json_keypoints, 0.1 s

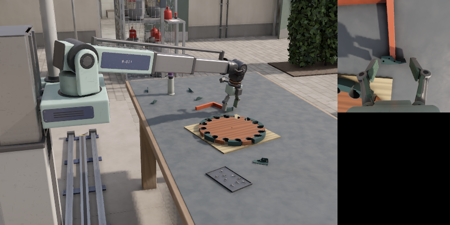R 809 362 27, -7 15 -99, 92 40 0, 72. Base. Camera 83 -1375 728, 21 91 -37, 97 -22 -1
{"arm": {"points": [817.6, 343.9, 145.7, 766.9, 343.8, 27.5, 851.5, 380.6, 27.2]}, "base": [0.0, 0.0, 0.000]}

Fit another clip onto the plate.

{"arm": {"points": [816.5, 342.9, 163.6, 765.4, 344.0, 45.6, 851.1, 378.1, 44.9]}, "base": [0.0, 0.2, 0.000]}
